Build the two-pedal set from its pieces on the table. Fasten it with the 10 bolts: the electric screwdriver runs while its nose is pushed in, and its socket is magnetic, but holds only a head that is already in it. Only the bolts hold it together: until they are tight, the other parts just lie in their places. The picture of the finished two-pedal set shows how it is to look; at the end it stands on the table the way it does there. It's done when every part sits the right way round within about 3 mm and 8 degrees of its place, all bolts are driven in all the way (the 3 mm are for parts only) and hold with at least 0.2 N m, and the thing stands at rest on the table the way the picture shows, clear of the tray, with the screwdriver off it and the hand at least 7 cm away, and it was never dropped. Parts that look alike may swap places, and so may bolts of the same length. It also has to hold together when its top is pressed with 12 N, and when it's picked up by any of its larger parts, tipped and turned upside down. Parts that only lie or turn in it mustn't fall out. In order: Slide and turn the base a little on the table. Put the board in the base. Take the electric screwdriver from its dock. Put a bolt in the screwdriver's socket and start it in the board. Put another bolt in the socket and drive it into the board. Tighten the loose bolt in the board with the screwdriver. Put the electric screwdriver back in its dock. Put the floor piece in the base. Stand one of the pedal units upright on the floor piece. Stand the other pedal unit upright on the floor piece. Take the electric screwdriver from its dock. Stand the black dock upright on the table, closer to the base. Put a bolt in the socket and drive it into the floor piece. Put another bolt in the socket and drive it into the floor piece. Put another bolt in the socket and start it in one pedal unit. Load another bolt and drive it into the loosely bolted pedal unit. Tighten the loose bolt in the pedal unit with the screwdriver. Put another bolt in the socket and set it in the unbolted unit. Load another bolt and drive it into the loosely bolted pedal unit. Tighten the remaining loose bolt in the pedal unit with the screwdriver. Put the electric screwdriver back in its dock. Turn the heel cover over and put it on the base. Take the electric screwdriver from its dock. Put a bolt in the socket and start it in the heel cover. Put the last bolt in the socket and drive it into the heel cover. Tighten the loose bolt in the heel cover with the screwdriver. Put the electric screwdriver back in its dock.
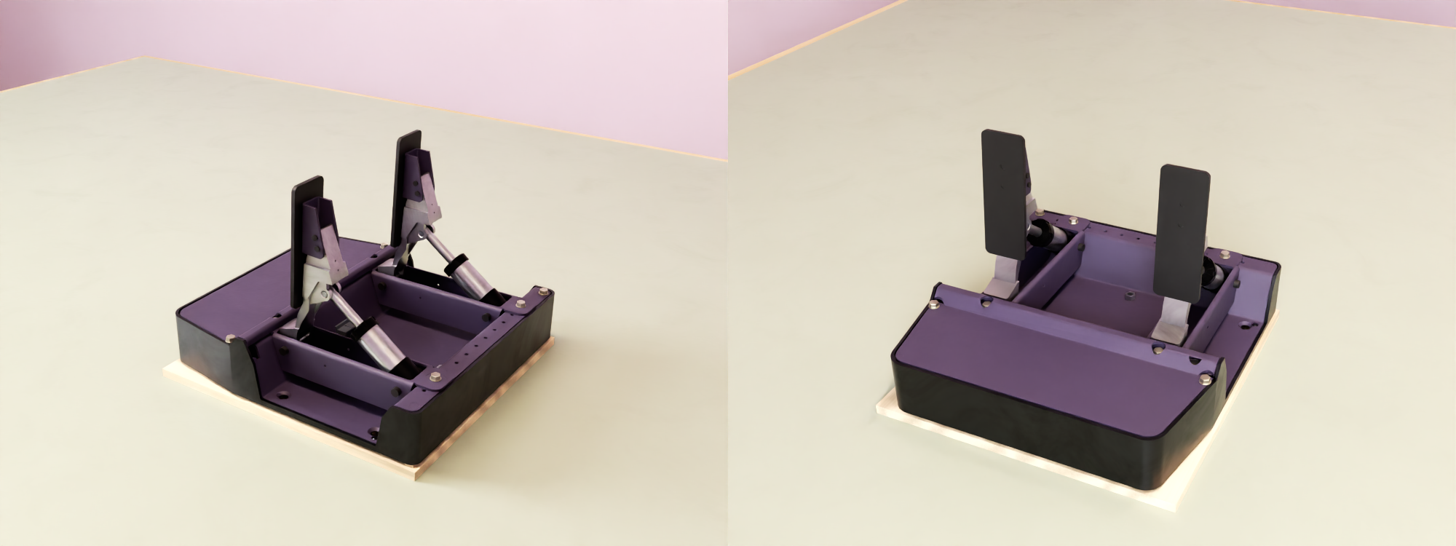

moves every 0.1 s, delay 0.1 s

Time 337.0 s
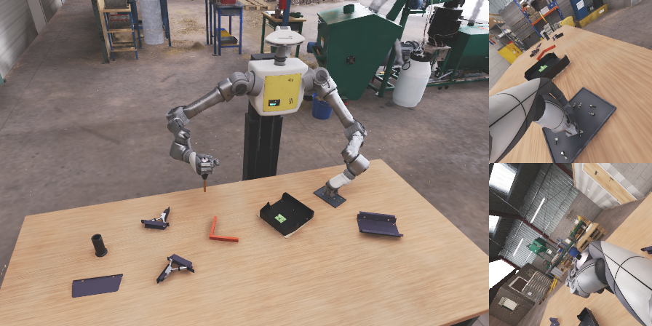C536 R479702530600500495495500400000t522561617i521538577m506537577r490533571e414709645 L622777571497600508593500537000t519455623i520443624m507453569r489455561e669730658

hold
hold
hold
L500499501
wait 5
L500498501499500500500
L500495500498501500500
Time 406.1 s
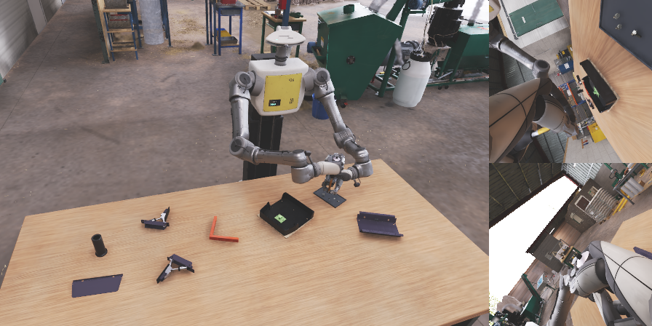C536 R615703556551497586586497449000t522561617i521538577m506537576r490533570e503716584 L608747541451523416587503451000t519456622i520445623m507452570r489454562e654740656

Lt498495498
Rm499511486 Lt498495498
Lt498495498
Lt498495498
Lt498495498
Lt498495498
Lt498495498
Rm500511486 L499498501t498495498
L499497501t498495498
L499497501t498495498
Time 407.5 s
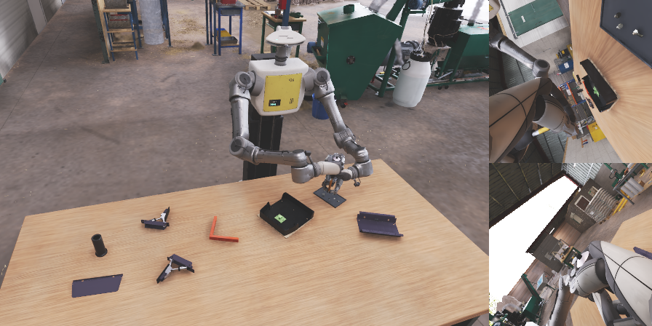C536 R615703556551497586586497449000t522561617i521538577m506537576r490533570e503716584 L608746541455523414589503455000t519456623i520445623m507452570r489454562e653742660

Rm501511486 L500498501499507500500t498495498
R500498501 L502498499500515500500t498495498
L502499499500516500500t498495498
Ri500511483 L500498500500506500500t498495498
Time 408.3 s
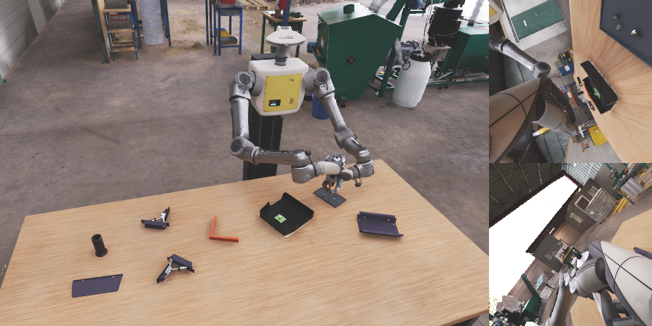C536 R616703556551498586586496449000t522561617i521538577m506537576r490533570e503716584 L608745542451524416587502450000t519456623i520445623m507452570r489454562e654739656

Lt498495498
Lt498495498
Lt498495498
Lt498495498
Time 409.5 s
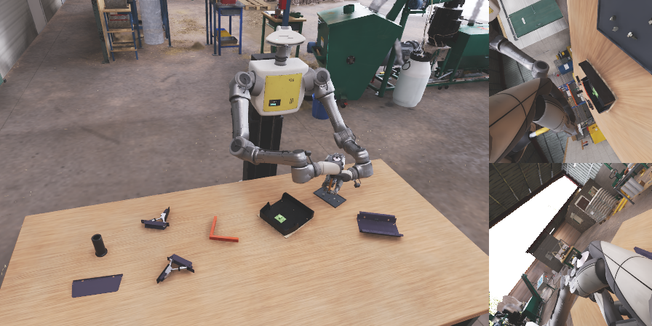C536 R616703556551497586586497449000t522561617i521538577m506537576r490533570e503716584 L608748541451523416587503450000t519455622i520446622m507452569r489454562e654740656

L499498501t500496499
Rm499511486
Lm500500501
Lt500496498
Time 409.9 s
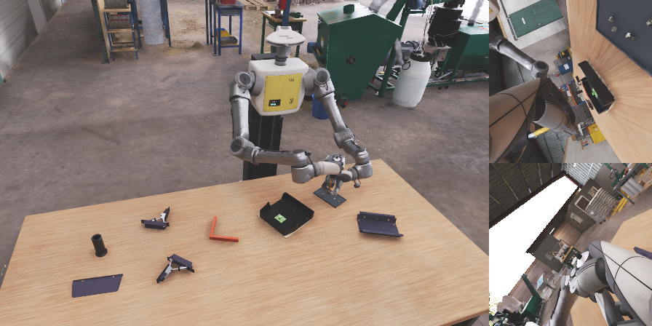C536 R616703556551497586586497449000t522561617i521538577m506537576r490533570e503716584 L608748541451523416587503450000t519455622i520446623m507452570r489454562e654740656

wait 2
Rm500511486
Ri501510482
hold
R499497502 L500499502
R499495502 L501498503
R496494499499501500500 L502497505
R490495496499504500500 L502497507
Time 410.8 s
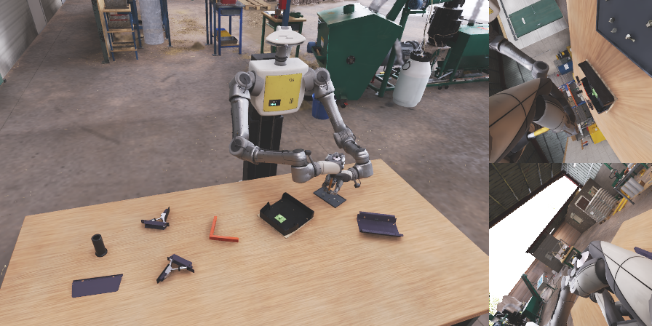C536 R615702556552497586586496448000t522561617i521538577m506537576r490533570e502716584 L609748542451524416587503450000t519455622i520446623m507452570r489454562e654740657

R481499490499508501500 L503497509
R472505483498512501500m501511486 L505495511501499501500
R464510477498515500500 L508493512503496502500
R458515475499517500500 L510492512506493503500
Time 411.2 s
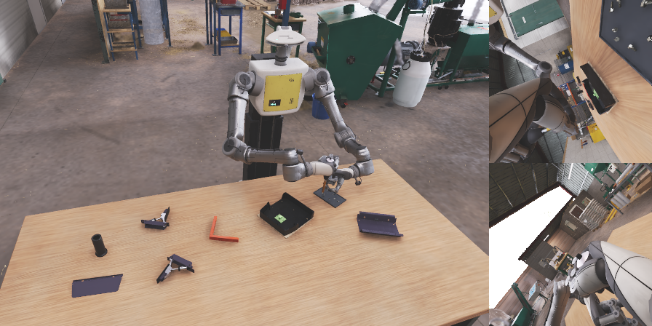C536 R607703550562499578578496438000t522561617i521538577m506537576r490533570e494718586 L611747545452524416587504451000t519455622i520446623m507452570r489454562e656741660

R456517474499518500500r498513488e458512515 L512491511509491504500
R457518474499519500500 L514490512511489505500
R457519474500519500500 L515489512511488506500
R458518475500519500500m500511486 L516489513511487507500
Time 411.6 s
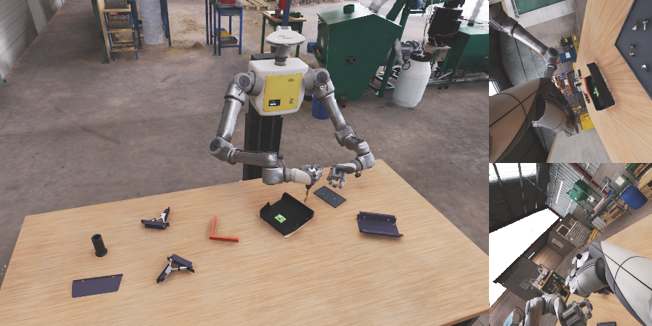C536 R589711539581499559559496419000t522561617i521538577m506537576r490533570e476723593 L617744550463534414593515466000t519455622i520446623m507452570r489454562e659742667

R459519476500518499500r499513488e471508518 L516488512511487507500
R461521478501517499500 L516489512512487506500
R468521482501514500500 L515489512512487506500
R477520487500511500500 L515489513511486507500
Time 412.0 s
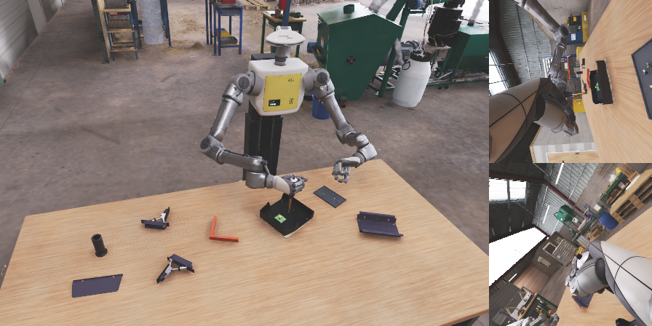C536 R572720528593497536536496407000t522561617i521538577m506537576r490533570e463727601 L625740554476547415595527488000t519455622i520446623m507452570r489454562e662743675

R487517494500507500500 L517489512511486506500
R495513499 L517489512512487506500
R499507501 L517488511512487506500
L517489511511486506500
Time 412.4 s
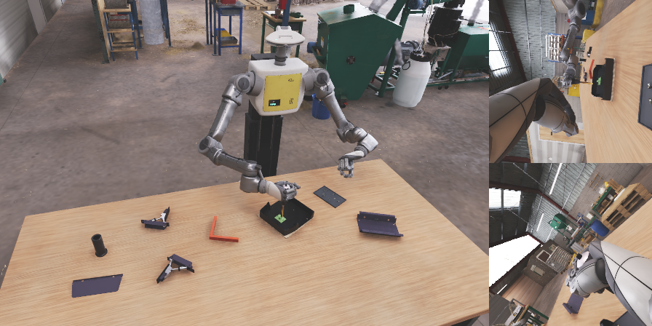C536 R567727525596497529528496404000t522561617i521538577m506537576r490533570e461731607 L632736559487560421593535512000t519455622i520446623m507452570r489454562e665743680

R500499501 L516489511511486506500
L516489511512486506500
R500498501500500501500 L516488510512487505500
L516488510511487505500
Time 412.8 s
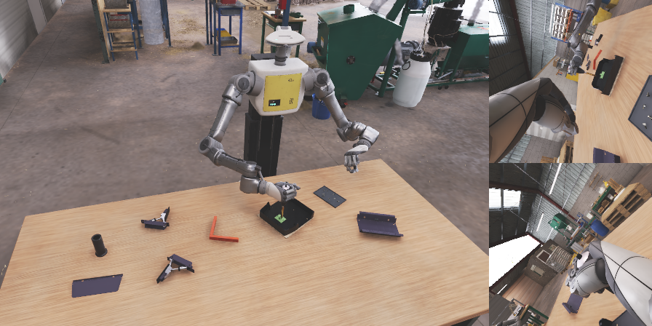C536 R567727525596497529529496404000t522561617i521538577m506537576r490533570e462732607 L640732563497573431585538536000t519455622i520446623m507452570r489454562e666743682

Rm499511486 L516489510512486506500
L516489511512486506500e500498493
L517489511512486505500
L516489510512486505500
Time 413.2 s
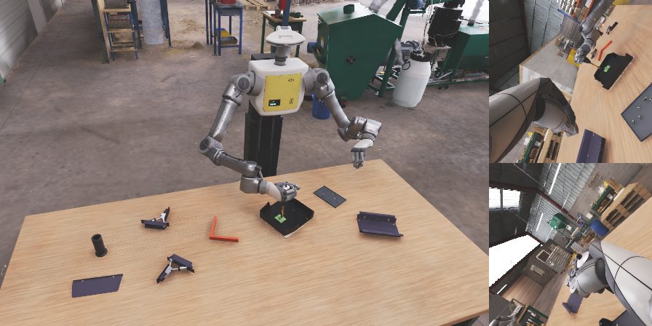C536 R567727525596497529529497404000t522561617i521538577m505537576r490533570e461732607 L648728568503585447571535561000t519455622i520446623m507452570r489454562e667742681

Rm500511486 L517489510512486505500
L517490510511486505500
L517490511512486505500
L517489511512487505500
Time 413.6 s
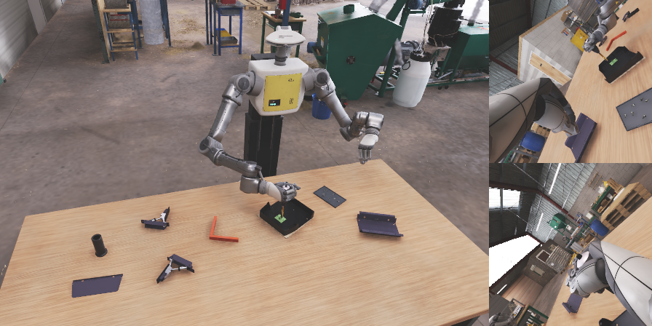C536 R567727525596497529529497404000t522561617i521538577m506537576r490533570e462732607 L656725572506593464554527580000t519455622i520446623m507452570r489454562e670738677

L518489511512487504500
Rr499513488 L519490511512486504500
L518490510512486505500
L518490510512486505500e507487486
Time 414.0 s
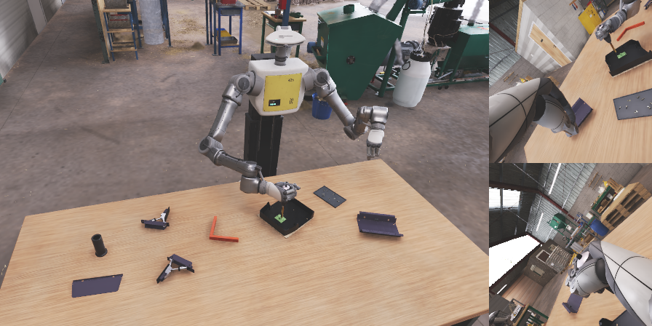C536 R567727525596497529529497404000t522561617i521538577m506537576r490533570e461732607 L663721576505598480537517591000t519455622i520446623m507452570r489454562e674734675

L517490509511487504500
L515491508510488503500e511484490
Rm501511486 L512492507509491503500e515482496
L508494506506494502500e515484500
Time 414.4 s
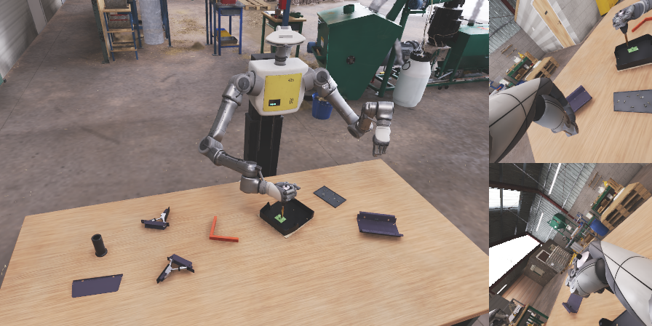C536 R567727525596497529529497404000t522561617i521538577m506537576r490533570e462732607 L671718580501600498518502598000t519455622i520446623m507452570r489454562e679727670

L504496504503496501500
hold
Rm500511486
hold
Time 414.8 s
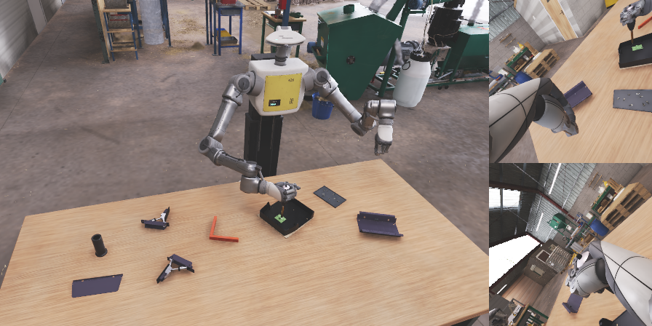C536 R567727525596497529529497404000t522561617i521538577m506537576r490533570e461732607 L672717581501600500514499599000t519455622i520446623m507452570r489454562e681725671

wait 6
Ri500510482
hold
hold
hold
hold
Ri501510482
Rm499511486
hold
hold
Rm500511486
hold
hold
hold
hold
hold
R500499502i502510482
R500503502
R500508502
R500509501
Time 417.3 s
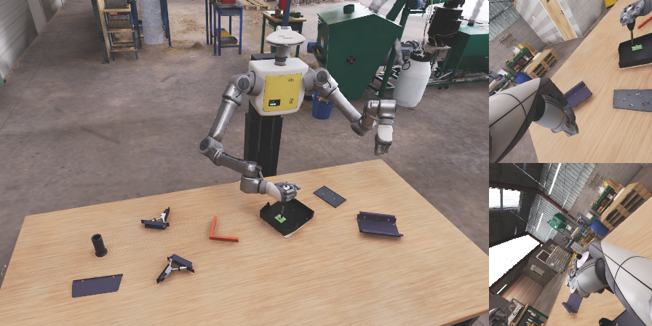C536 R568728525596497529529497404000t522561617i521538577m506537576r490533570e462732607 L672717581501600500515499599000t519455622i520446623m507452570r489454562e681725671

R500508501
R500505501
R501503501m501511486
hold
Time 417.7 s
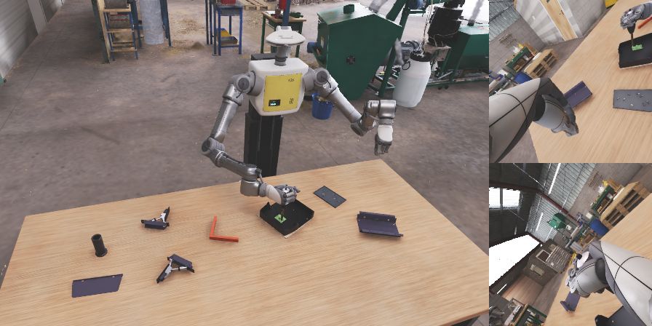C536 R568732525596497529529497404000t522561617i521538577m506537576r490533570e464734608 L672717581501600500515499599000t519455622i520446623m507452570r489454562e681725671

hold
hold
Ri501510482m500511486
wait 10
Rm499511486
hold
hold
hold
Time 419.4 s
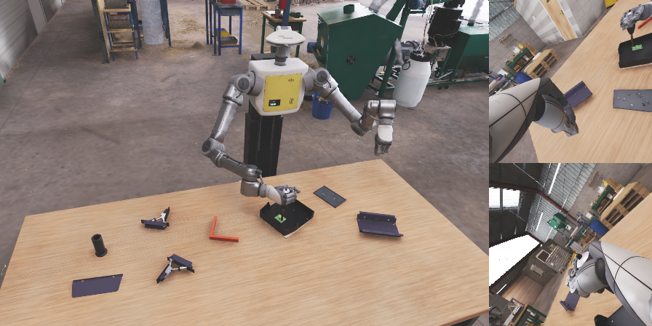C536 R568733525596497529529497404000t522561617i521538577m506537576r490533570e464735608 L672717581501600500515499599000t519455622i520446623m507452570r489454562e681725671

Rm500511486
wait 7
R499499501
hold
R499499501
R499499501
Ri501510482m501511486
hold
hold
hold
hold
Rm500511486r499513489
hold
R500499501
R500500501
R500501501
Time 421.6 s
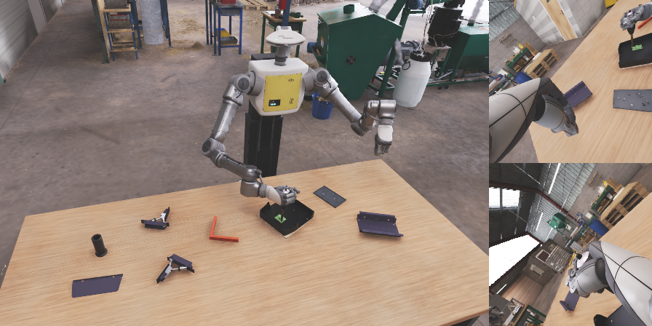C536 R568733525596497529529497404000t522561617i521538577m506537576r490533570e464735609 L672717581501600500515499599000t519455622i520446623m507452570r489454562e681725671

R499501501
Rr499513488
hold
hold
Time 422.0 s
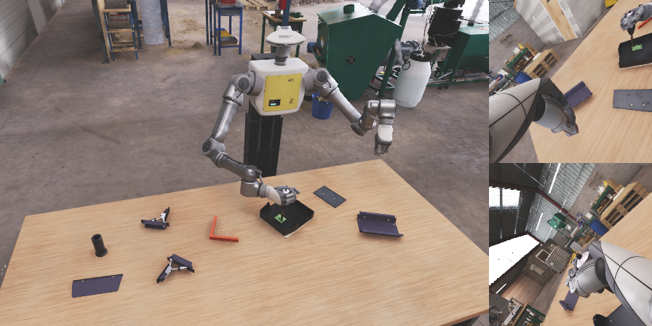C536 R568733525596498529529497404000t522561617i521538577m506537576r490533570e465735609 L672717581501600500515500599000t519455622i520446623m507452570r489454562e681725671

hold
hold
hold
Rm499511486
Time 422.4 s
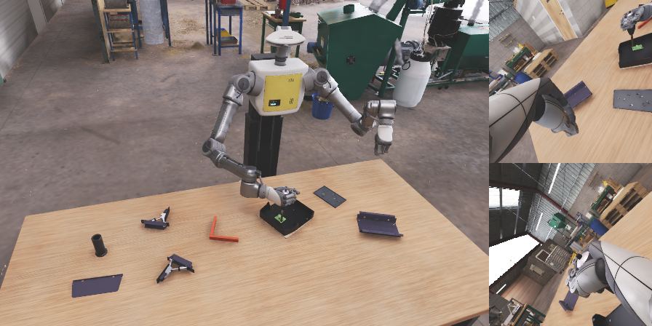C536 R568734525596497529529497404000t522561617i521538577m506537576r490533570e465735609 L672717581501600500515499599000t519455622i520446623m507452570r489454562e681725671

R500498502
hold
hold
hold
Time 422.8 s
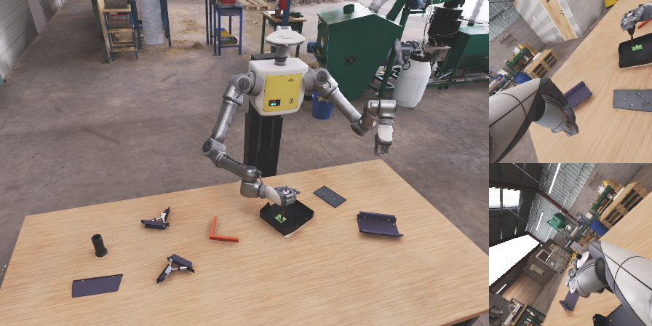C536 R568734525596497529529497404000t522561617i521538577m505537576r490533570e465735609 L672717581501600500515499599000t519455622i520446623m507452570r489454562e681725671

Rm500511486
hold
hold
hold
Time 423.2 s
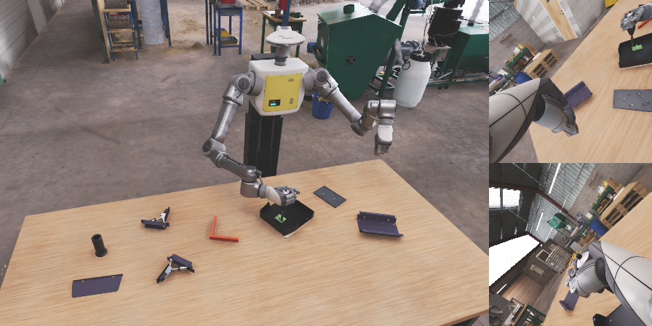C536 R568734525596497529529497404000t522561617i521538577m506537576r490533570e465735609 L672717581501600500515499599000t519455622i520446623m507452570r489454562e681725671

hold
hold
hold
hold
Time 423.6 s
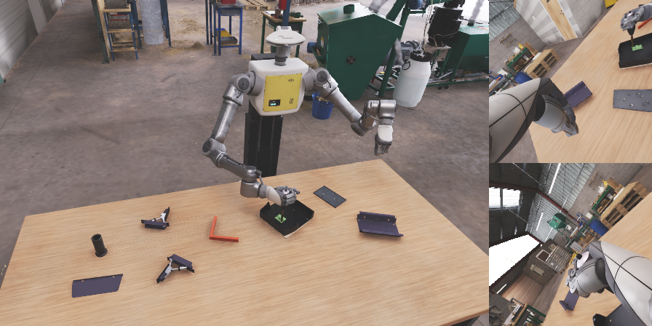C536 R568734525596497529529497404000t522561617i521538577m506537576r490533570e465735609 L672717581501600500515499599000t519455622i520446623m507452570r489454562e681725671

hold
hold
Rm501511486
hold
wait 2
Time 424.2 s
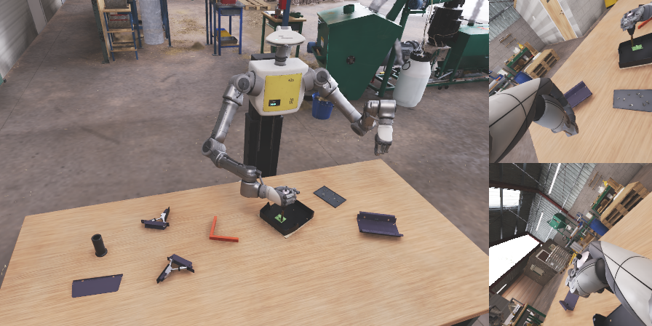C536 R568734525596497529529497404000t522561617i521538577m506537576r490533570e465735609 L672717581501600500515499599000t519455622i520446623m507452570r489454562e681725671

hold
R499497501m500511486
hold
hold
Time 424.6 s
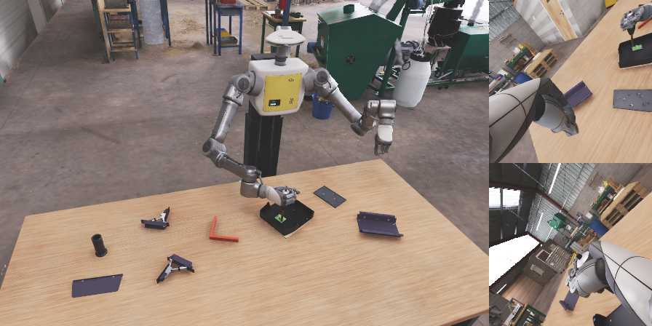C536 R568734525596497529529497404000t522561617i521538577m506537576r490533570e465735609 L672717581501600500515499599000t519455622i520446623m507452570r489454562e681725671

R499499501
R499500500r498513488
hold
R499499501
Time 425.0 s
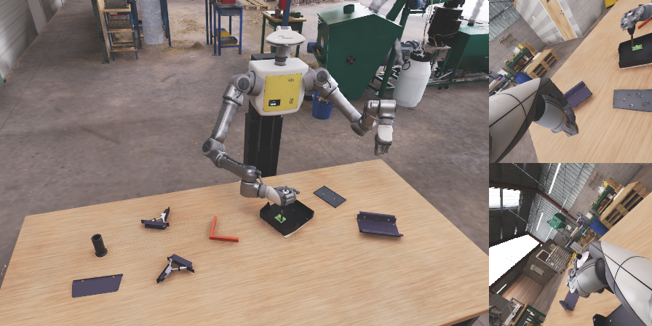C536 R568734525596497529529497404000t522561617i521538577m506537576r490533570e465735609 L672717581501600500515500599000t519455622i520446623m507452570r489454562e681725671

hold
hold
Rr499513488
hold
hold
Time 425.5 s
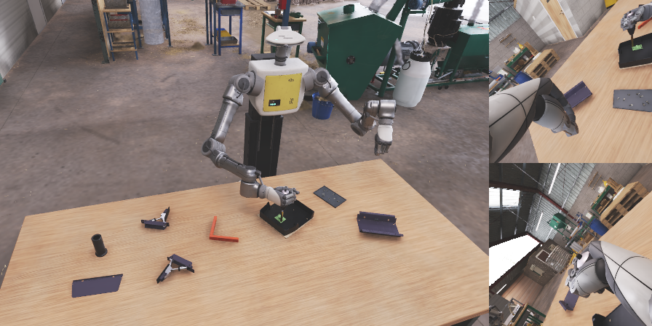C536 R567734525596497529529497404000t522561617i521538577m506537576r490533570e465735609 L672717581501600500515499599000t519455622i520446623m507452570r489454562e681725671

hold
R500499501
R500500501
R500500501m499511486
R500500501
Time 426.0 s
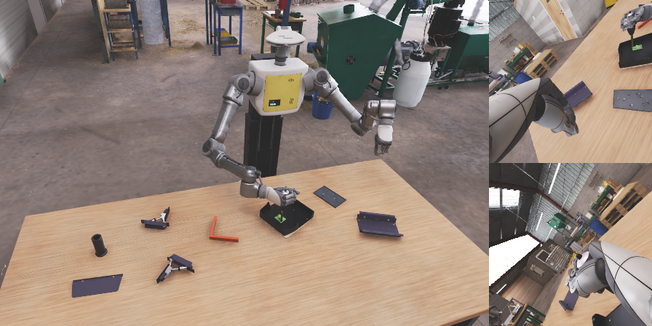C536 R568734525596497529529497404000t522561617i521538577m506537576r490533570e465736609 L672717581501600500515499599000t519455622i520446623m507452570r489454562e681725671

hold
hold
Rm500511486
hold
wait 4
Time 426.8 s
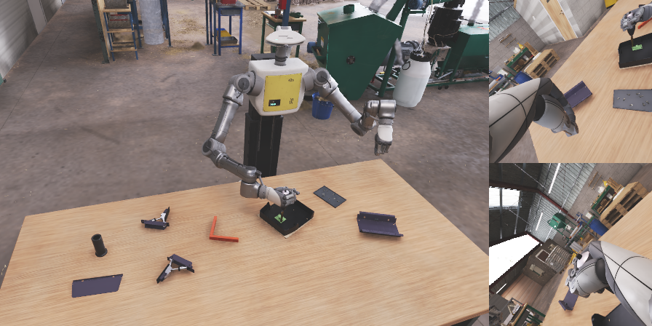C536 R568735525596497529529497404000t522561617i521538577m506537576r490533570e465735609 L672717581501600500515500599000t519455622i520446623m507452570r489454562e681725671

Rr499513488
hold
hold
hold
Rm501511486
hold
hold
hold
hold
hold
Rm500511486
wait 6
R499500501
R500501501
R500503501
R500504501m499511486
R500504501
hold
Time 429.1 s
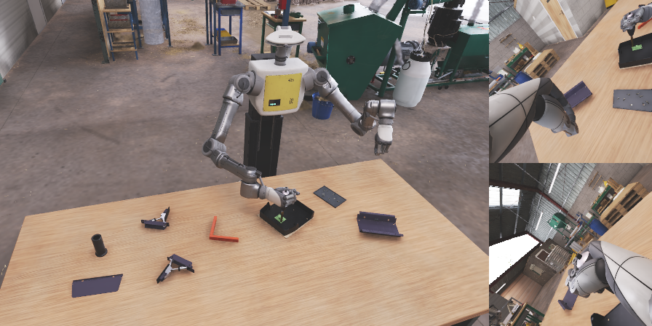C536 R568735525596498529529497404000t522561617i521538577m506537576r490533570e466736609 L672717581501600500515500599000t519455622i520446623m507452570r489454562e681725671

hold
R498502501
hold
Rm500511486
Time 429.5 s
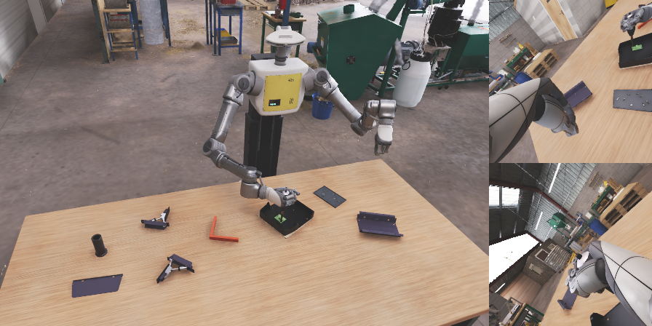C536 R568736525596498529529497404000t522561617i521538577m506537576r490533570e466736609 L672717581501600500515500599000t519455622i520446623m507452570r489454562e681725671

hold
hold
R499502500
hold
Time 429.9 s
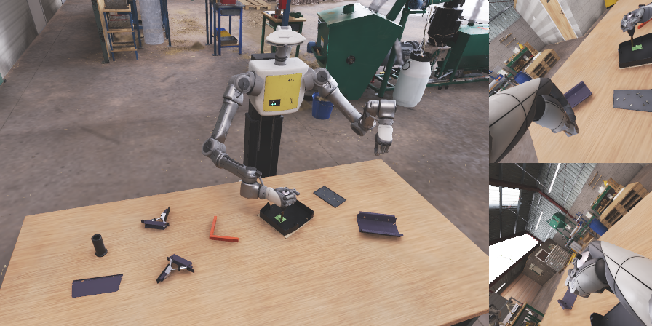C536 R568736525596498529529497404000t522561617i521538577m506537576r490533570e466736609 L672717581501600500515500599000t519455622i520446623m507452570r489454562e681725670

R499503500
hold
hold
hold
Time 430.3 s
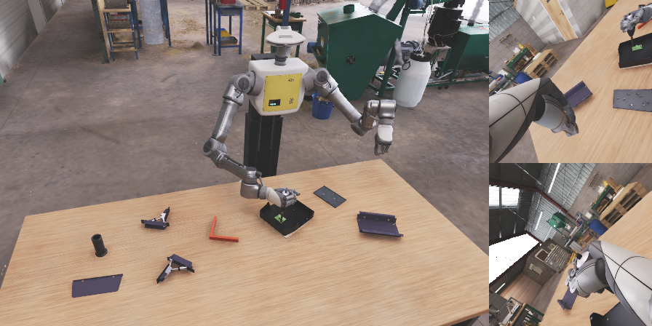C536 R568736525596498529529497404000t522561617i521538577m506537576r490533570e466736609 L672717581501600500515500599000t519455622i520446623m507452570r489454562e681725670

hold
hold
R498502501
hold
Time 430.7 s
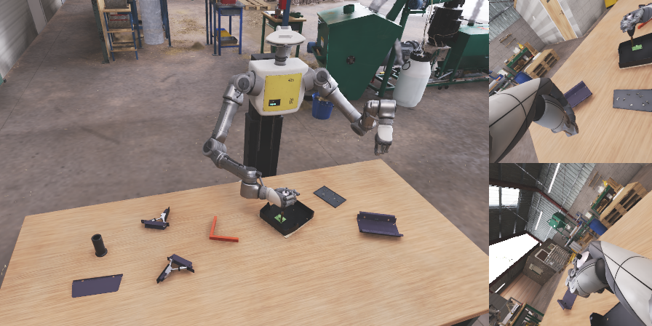C536 R568736525596498529529497404000t522561617i521538577m506537576r490533570e466736609 L672717581501600500515500599000t519455622i520446623m507452570r489454562e681725670

hold
hold
hold
hold
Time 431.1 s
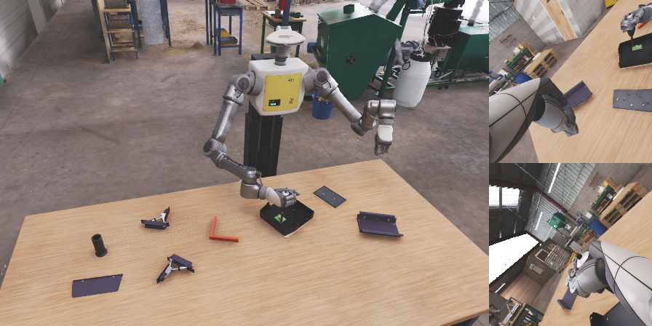C536 R568736525596498529529497404000t522561617i521538577m506537576r490533570e466736609 L672717581501600500515500599000t519455622i520446623m507452570r489454562e681725670

R499502501
hold
hold
R498502500
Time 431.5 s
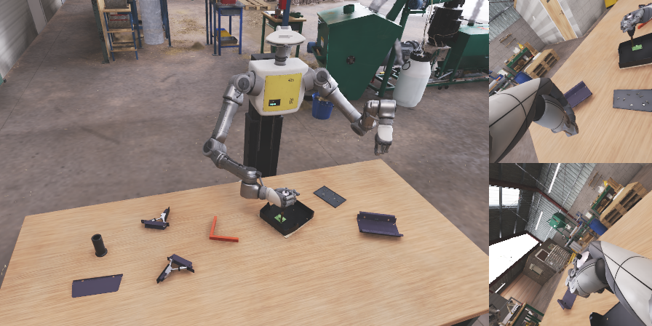C536 R568736525596498529529497404000t522561617i521538577m506537576r490533570e466736609 L672717581501600500515500599000t519455622i520446623m507452570r489454562e681725670

Rm500511486
R499502500
hold
R499502501
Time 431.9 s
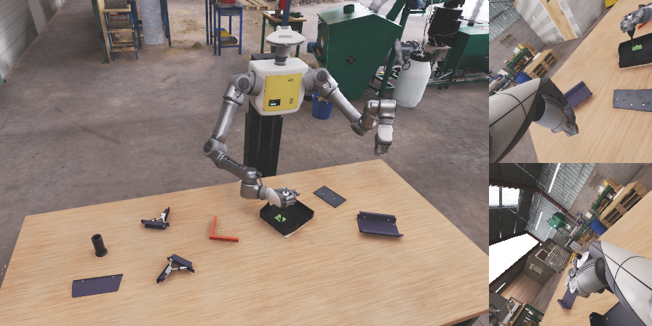C536 R568736525596498529529497404000t522561617i521538577m506537576r490533569e466736609 L672717581501600500515500599000t519455622i520446623m507452570r489454562e681725670

hold
hold
hold
hold
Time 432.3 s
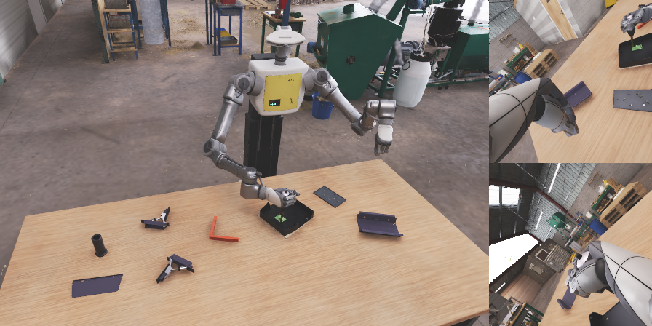C536 R568736525596498529529497404000t522561617i521538577m506537576r490533570e466736609 L672717581501600500515500599000t519455622i520446623m507452570r489454562e681725670

hold
hold
hold
hold
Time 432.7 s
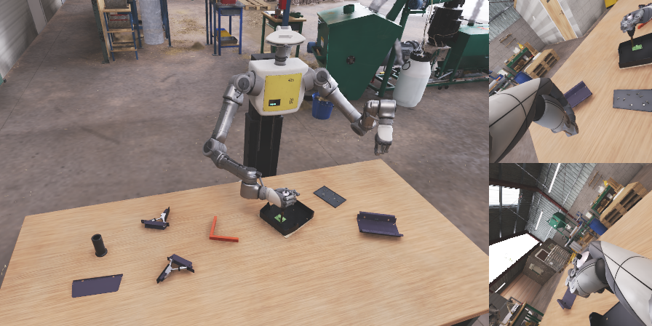C536 R568736525596498529529497404000t522561617i521538577m506537576r490533570e466736609 L672717581501600500515500599000t519455622i520446623m507452570r489454562e681725670

hold
R498501500
R498499500
R498496501500499499500
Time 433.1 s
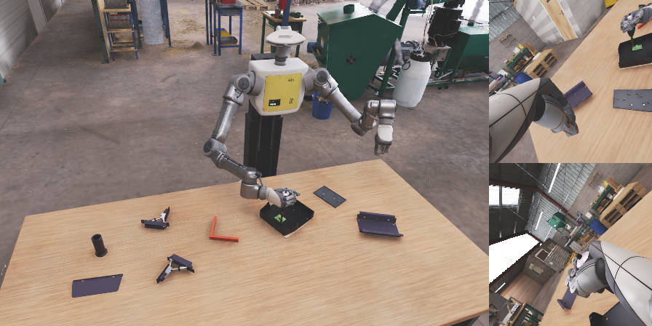C536 R568736525596498529529497404000t522561617i521538577m506537576r490533570e466736609 L672717581501600500515500599000t519455622i520446623m507452570r489454562e681725670

R497496502500496499500
R496497503500495499500m500512487
R497496503500495500500
hold
